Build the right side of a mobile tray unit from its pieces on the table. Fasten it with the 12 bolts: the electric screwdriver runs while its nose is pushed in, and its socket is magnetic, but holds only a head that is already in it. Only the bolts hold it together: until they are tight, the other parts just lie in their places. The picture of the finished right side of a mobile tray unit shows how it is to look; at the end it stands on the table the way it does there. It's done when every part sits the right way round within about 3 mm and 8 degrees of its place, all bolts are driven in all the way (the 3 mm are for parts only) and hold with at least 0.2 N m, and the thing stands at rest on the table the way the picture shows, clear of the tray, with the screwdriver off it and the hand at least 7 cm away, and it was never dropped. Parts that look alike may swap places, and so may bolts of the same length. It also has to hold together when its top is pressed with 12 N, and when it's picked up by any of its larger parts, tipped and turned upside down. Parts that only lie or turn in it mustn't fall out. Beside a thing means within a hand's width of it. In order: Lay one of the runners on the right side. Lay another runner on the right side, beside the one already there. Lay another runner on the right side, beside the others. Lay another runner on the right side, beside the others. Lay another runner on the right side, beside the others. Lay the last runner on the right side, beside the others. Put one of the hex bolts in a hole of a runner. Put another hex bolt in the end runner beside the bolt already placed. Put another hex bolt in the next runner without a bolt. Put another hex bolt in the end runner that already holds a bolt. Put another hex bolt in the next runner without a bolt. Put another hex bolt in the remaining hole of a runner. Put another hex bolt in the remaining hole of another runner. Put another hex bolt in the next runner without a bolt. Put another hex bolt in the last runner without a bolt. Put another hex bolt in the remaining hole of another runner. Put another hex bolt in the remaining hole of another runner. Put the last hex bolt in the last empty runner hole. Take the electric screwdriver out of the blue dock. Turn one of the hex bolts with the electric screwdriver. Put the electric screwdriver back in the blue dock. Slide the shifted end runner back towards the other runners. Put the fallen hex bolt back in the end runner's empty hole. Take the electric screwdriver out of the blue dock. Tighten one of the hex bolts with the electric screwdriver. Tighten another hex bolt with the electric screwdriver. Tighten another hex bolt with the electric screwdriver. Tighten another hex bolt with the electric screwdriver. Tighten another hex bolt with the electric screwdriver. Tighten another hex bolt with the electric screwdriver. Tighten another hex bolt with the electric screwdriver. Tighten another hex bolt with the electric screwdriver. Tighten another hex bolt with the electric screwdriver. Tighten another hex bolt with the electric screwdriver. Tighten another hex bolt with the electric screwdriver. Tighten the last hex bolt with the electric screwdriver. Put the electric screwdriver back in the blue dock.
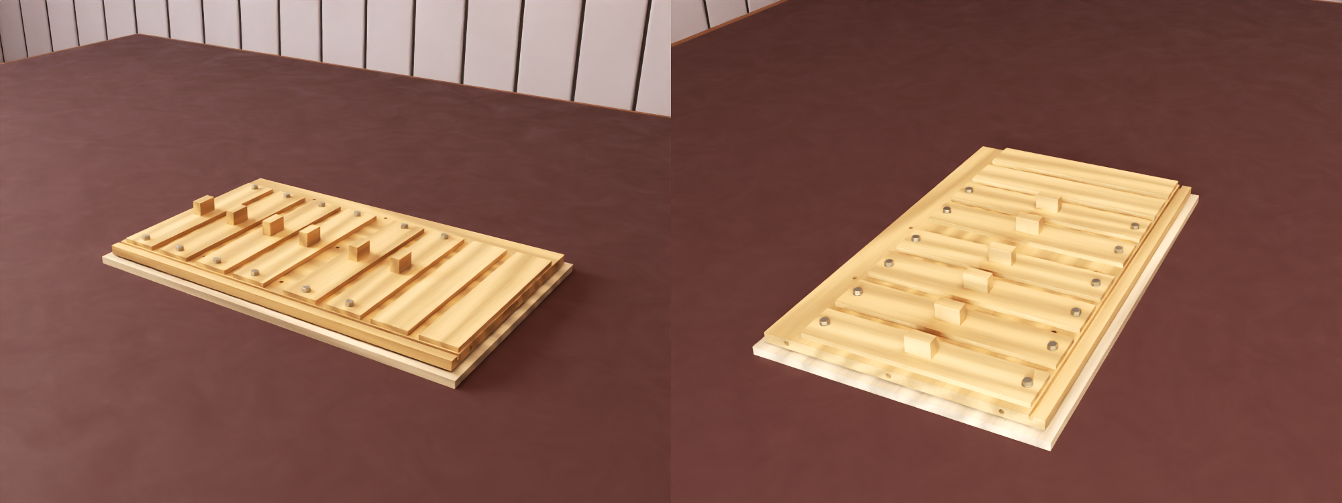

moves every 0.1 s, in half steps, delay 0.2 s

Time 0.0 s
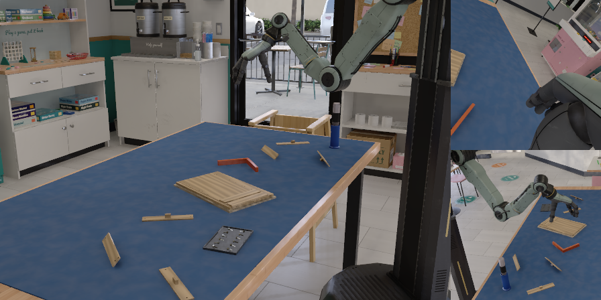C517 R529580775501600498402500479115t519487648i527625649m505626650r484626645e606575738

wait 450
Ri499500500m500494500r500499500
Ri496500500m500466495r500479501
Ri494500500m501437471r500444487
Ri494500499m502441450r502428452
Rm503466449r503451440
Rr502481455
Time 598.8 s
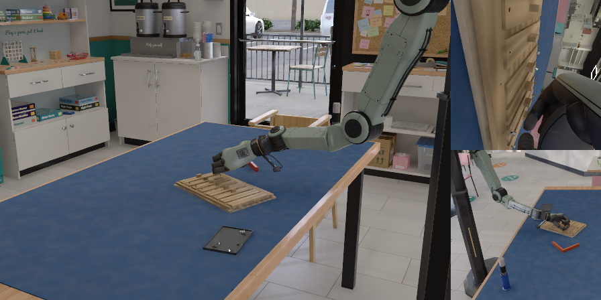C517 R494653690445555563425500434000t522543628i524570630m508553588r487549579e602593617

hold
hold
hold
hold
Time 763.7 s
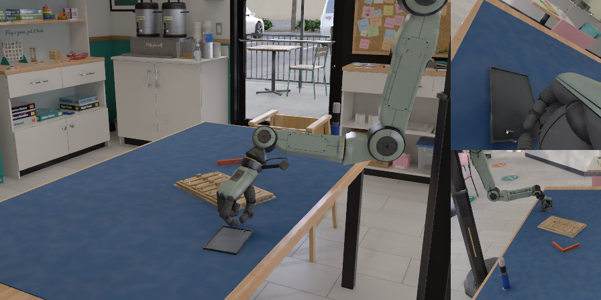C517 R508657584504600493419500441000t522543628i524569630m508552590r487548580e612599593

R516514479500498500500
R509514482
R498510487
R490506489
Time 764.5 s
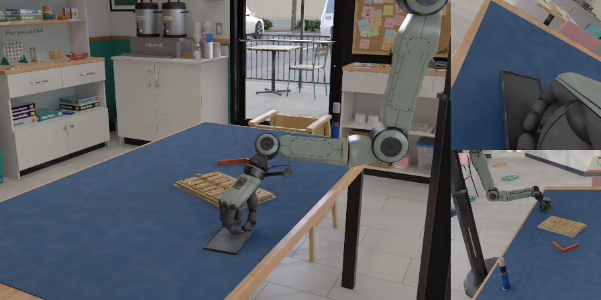C517 R509661578505600494420500440000t522543628i524569630m508552590r487548580e613599592

R496482500498506501500
R499484507496514497500
R500492513496524495500
R500496518495530494500
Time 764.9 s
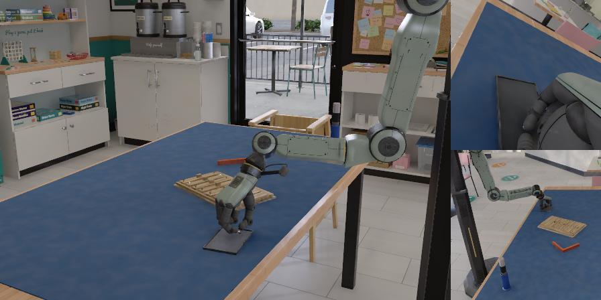C517 R507659576504600493419500442000t522543628i524569630m508552590r487548580e612599592

R500496518495532494500
R500498518495532494500
R500500518495532494500
R499498516495528494500
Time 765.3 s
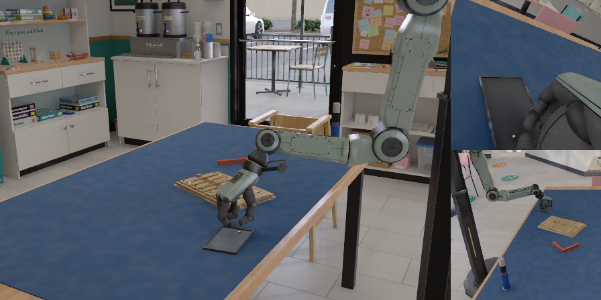C517 R507657580507599488408501460000t522543628i524569630m508552590r487548580e615599592

R502498513496524495500
R502500508496516497500
R501500502
hold
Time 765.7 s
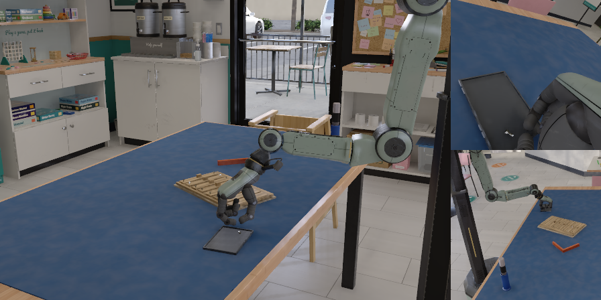C517 R507657583508598482402505481000t522543628i524569630m508552590r487548580e617600592

hold
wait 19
R499500498
R499504494500498500500
R501508488500494500500
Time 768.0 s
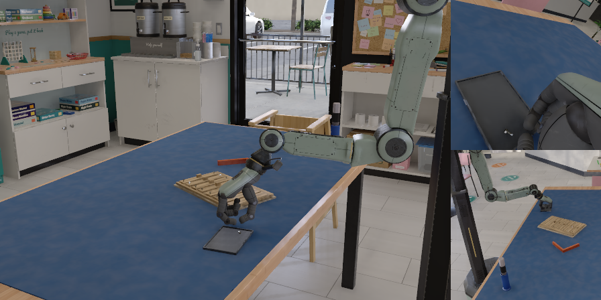C517 R507657583508598481401505484000t522543628i524569630m508552590r487548580e617600592

R503512483500492500500
R504516480500492500500
R502516486
R503514492500498500500
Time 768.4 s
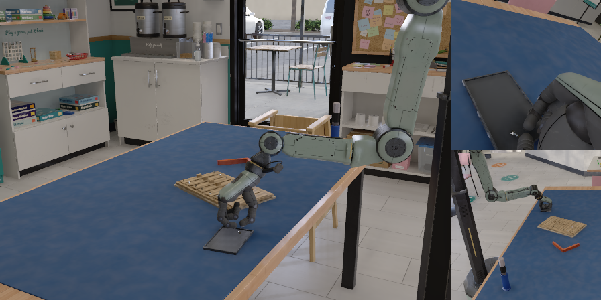C517 R507659580509598481402505479000t522543628i524569630m508552590r487548580e617600592

R501512497
Rt500503500i500498500
R500502500t500506500i500496500
Ri500496500
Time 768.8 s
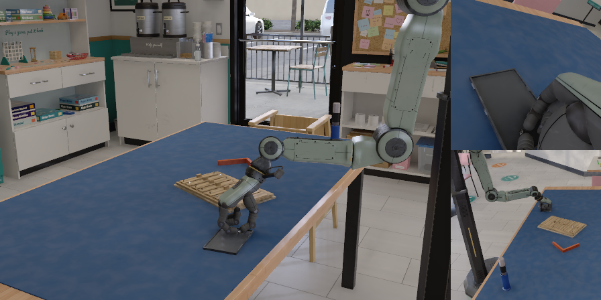C517 R507662579509598481403505478000t522543628i524569630m508552590r487548580e616600591

Rt500504500i500496500
Rt500499500i500499500
Rt500502499i500497499m500500498r500500498
Rt501505498i501495498m500499496r500500496
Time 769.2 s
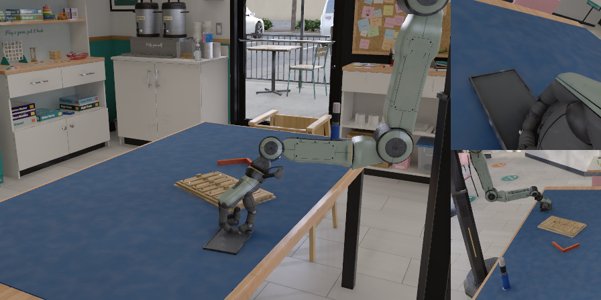C517 R507662579509598481403505478000t522548629i525565630m508552590r487548580e616600591

Rt501506497i501495497
R500500500m500500496r500500496
R500498500t501503498i501496498m500500496r500500497
R500492500m500500496r500500497
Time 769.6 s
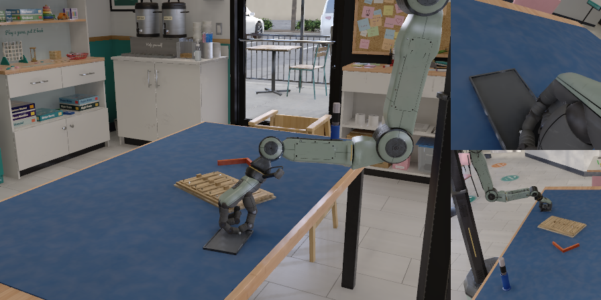C517 R508662579509598481403505478000t522549628i525564630m508552586r487548576e616600591

R500488500m500500496r500501497
R500488500t500505498m500500496r500501497
R500488500i500495498r500501497
R500488500m500501497r500501497
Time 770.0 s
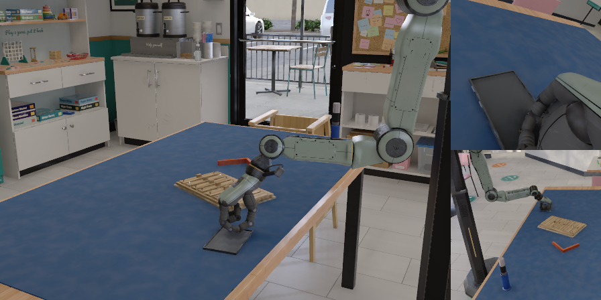C517 R508660579509598482403505478000t523549628i525564630m508552580r487549572e617600591

Ri501495497
Rm500501498r499501498
Rm500501499r499502499
Rm500501499
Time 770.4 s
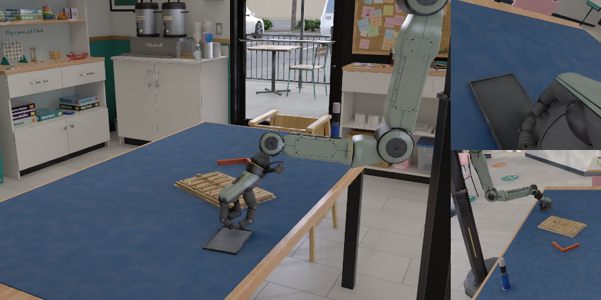C517 R508658579509598482403505478000t522549629i525564631m508553577r487550568e617600591

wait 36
R498496501
R498494501500498500500
R494490505501494502500
R490490511503490501500
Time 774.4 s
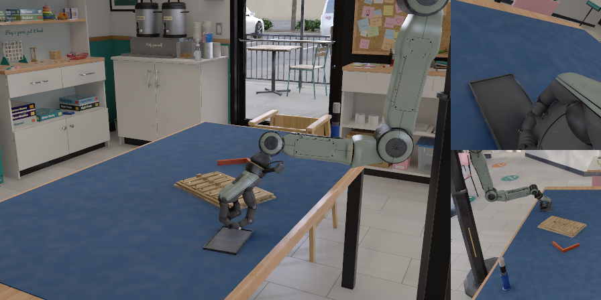C517 R507658579509598482403505478000t522549629i525564631m508554576r486552568e617600591

R484492519503484501500
R478496524504478503500
R472500529504472503500
R469502533504468503500
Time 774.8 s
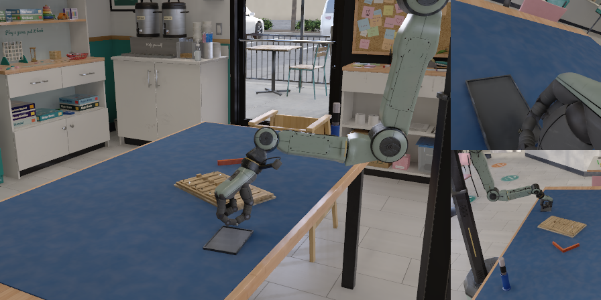C517 R505656582510598484405504468000t522549629i525564631m508554576r486552568e613599592

R466504536502466504500
R466504536502466504500
R466502536504466505500
R468504535504466505500
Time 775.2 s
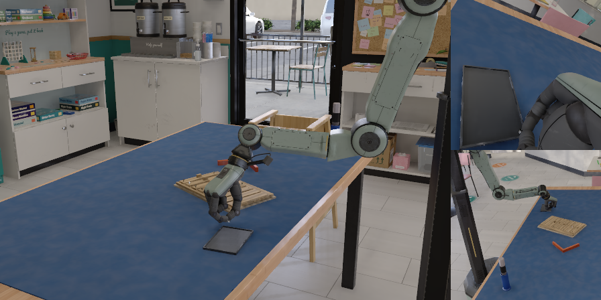C517 R498657590510599489416503445000t522549629i525564631m508554576r486552568e601597596

R468504535503466505500
R468504535501468506500
R469504533502470504500
R471506532502470504500
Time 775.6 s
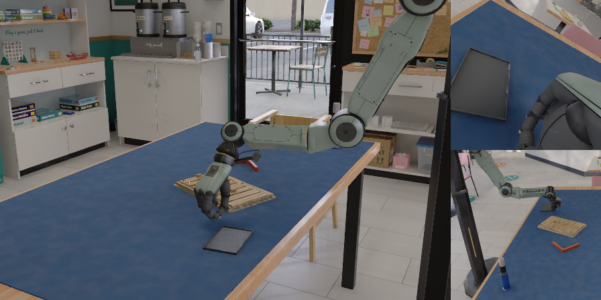C517 R491658598509599493434501425000t522549629i525564631m508554576r486552568e587591602

R477508526502476504500
R483510519502484504500
R490510511501490502500
R497510504
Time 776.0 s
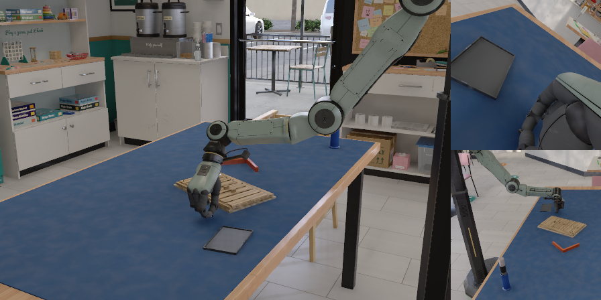C517 R486660604507600496450500413000t522549629i525564631m508554576r486552568e573583609

R500510500500498500500
R500506500t501504498i501496497
Rt500501499i500499499
Rt500499500i500501500
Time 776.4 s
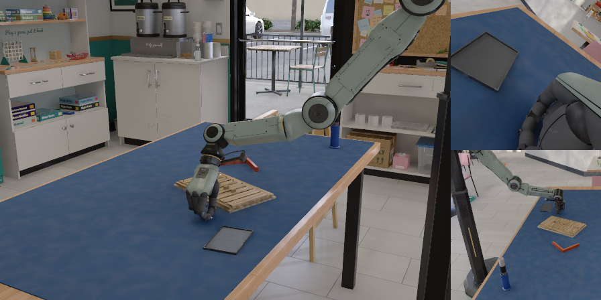C517 R485662605507600496454500411000t522549629i525564630m508554576r486552568e569580610

R500500500
Rt500499500i500501500
Rt500498500i500502500
Rt500495500i499505500m500499506r500498505
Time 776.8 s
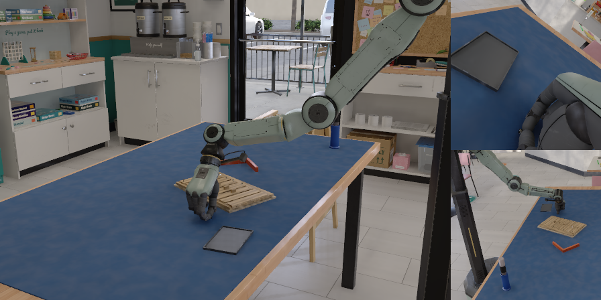C517 R485662606507600496453500412000t522548628i525565630m508554576r486552568e569580610

Rm500499507r501497508
Rm500500507r501497508
Rm500500503r500499506
Rm500500503r500499504
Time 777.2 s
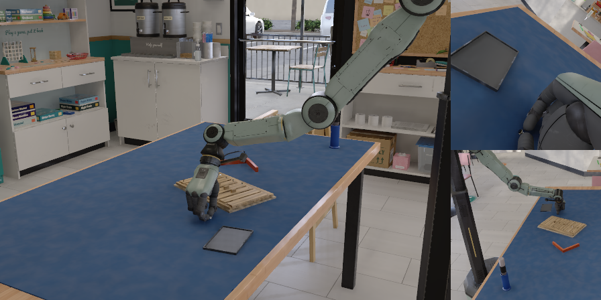C517 R485662606507600496453500412000t522544629i524569630m508553582r486549574e569580610

R500498500r500500503
R500494500m500500503
R501488502m499500503
R499482503
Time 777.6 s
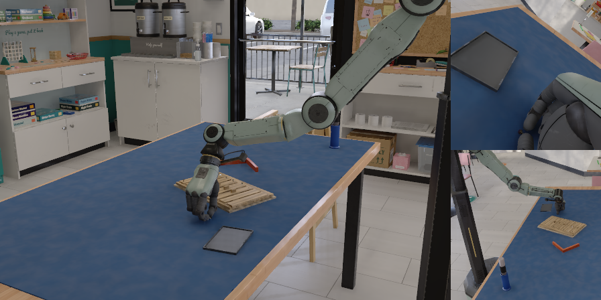C517 R485662606507600496453500412000t522543628i524570631m508553585r487548579e569580610

R500484500m500500502
R500488500m500500502
R500494500
hold
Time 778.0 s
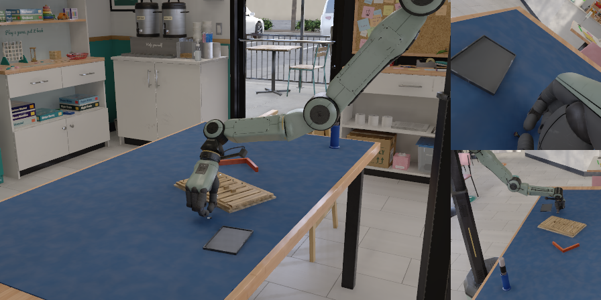C517 R485659606507600496453500412000t522543628i524570631m508553588r487549580e570580610

hold
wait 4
R502498499500508500500
R502498499498516501500
R503500501497528499500
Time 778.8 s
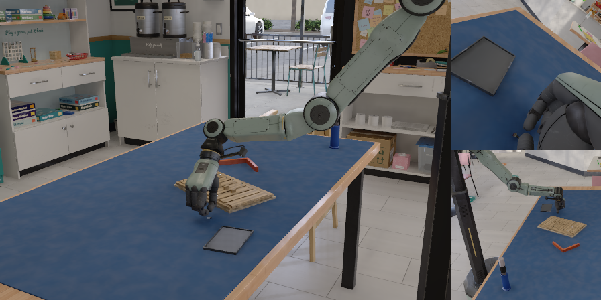C517 R485658606507600496453500412000t522543628i524570631m508553589r487549580e570580610

R501500502497542499500
R503502501497552499500
R504500500497558499500
R505500497497560499500
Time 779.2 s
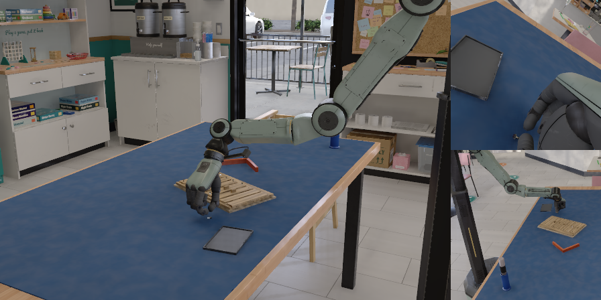C517 R485658606506600493435499424000t522543628i524570631m508553589r487549580e577586608

R505500497497562499500
R505500497496562502500
R505500497496558502500
R506500499498556501500
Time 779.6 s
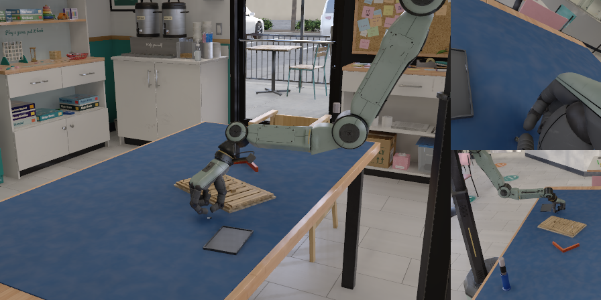C517 R485658605504599488408499461000t522543628i524570631m508553589r487549580e591593602

R505500497498554501500
R505502497496550502500
R505502497499548503500
R505502497499546503500
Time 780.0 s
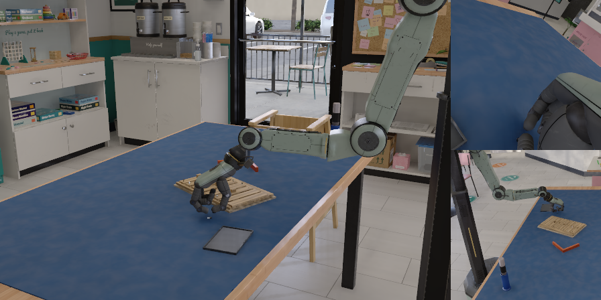C517 R486658605497599486400498504000t522543628i524570631m508553589r487549580e602597596

R505500497498546501500
R505500497498548501500
R503500496499548503500
R505500496499548503500
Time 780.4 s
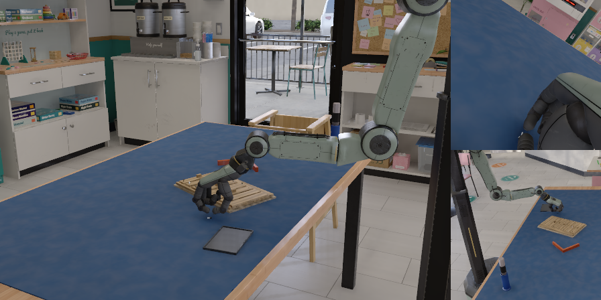C517 R487658605490599486408497540000t522543628i524570631m508553589r487549580e607598593

R505500497498550501500
R505502497498552501500
R503502496499554503500
R502500495501558502500
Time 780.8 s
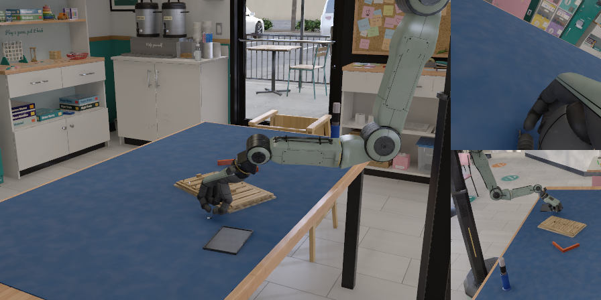C517 R488657605483598489430496571000t522543628i524570631m508553589r487549580e607598591

R504500494501560502500
R505500496499562503500
R505500496498562501500
R505500496500562500500
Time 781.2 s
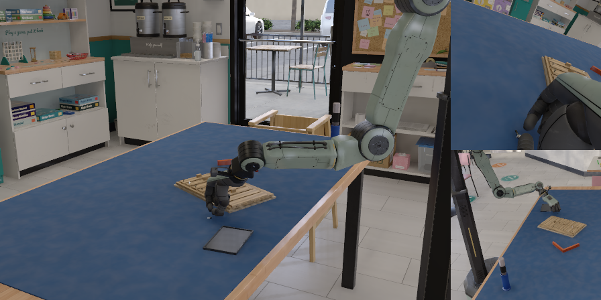C517 R488657605477597498467494594000t522543628i524570631m508553589r487549580e600597587

R505502496503562501500
R505502496502558499500
R503500496500550500500
R501498497500538500500
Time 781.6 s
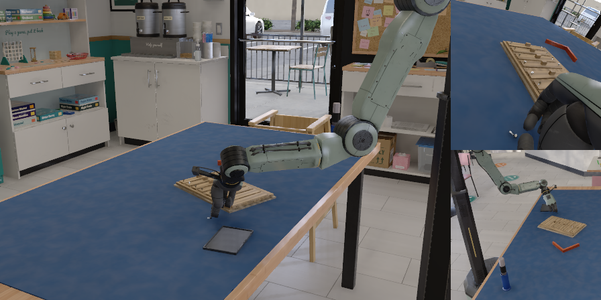C517 R489657605476596510515494599000t522543628i524570631m508553589r487549580e586591583

R502498499499526498500
R502498499499514498500
R502500499499506498500
hold
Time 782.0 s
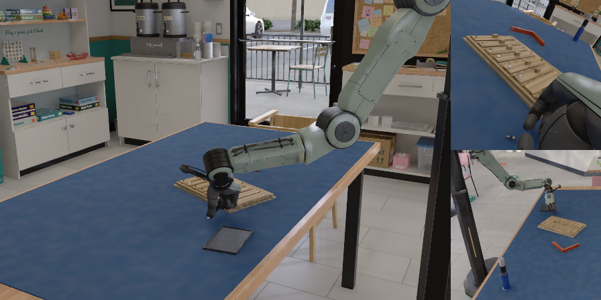C517 R490657604479596517543493590000t522543628i524570631m508553589r487549580e574585581

hold
hold
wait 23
R496502502500498500500
R493506503500494500500
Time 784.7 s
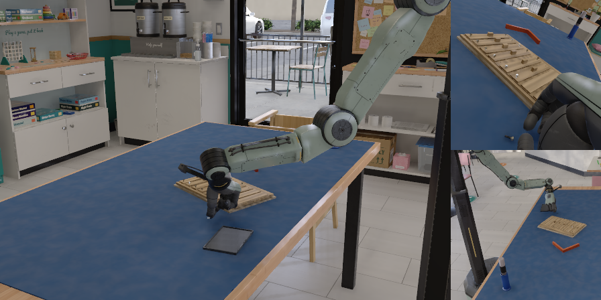C517 R490657604480596518546493589000t522543628i524570631m508553589r487549580e573584580

R488512503500490500500
R485518505500488500500
R487518506500490500500
R493514503500494500500
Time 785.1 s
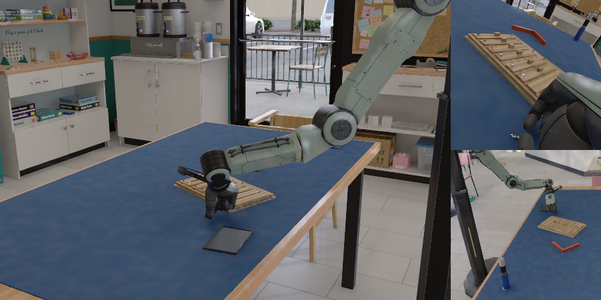C517 R488659605479596516541493591000t522543628i524570631m508553589r487549580e572584581

R496510502
R500506500
hold
hold
